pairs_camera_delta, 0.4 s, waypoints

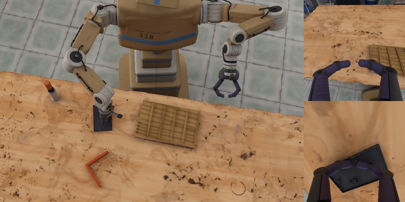R -229 93 1828, -2 36 93, -41 85 -33, 10, tips 0 -14 130, 0 13 130. L 350 -15 1637, -4 94 35, -100 -4 0, 17, tips 0 17 130, 0 -16 130. Base. Camera 1742, 2 -37 -93

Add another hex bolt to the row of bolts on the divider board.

R: position x=-1 y=+0 z=+2 rotation rx=+0.0 ry=+0.1 rz=+0.0 grip=-4 thumb thumb_x=+0 thumb_y=+4 thumb_z=+0 index index_x=+0 index_y=-3 index_z=+0 | L: position x=+0 y=+0 z=+0 grip=+1 thumb thumb_x=+0 thumb_y=+0 thumb_z=+0 index index_x=+0 index_y=+1 index_z=+0 | base forward=+0 left=+0 turn_left=+0.0
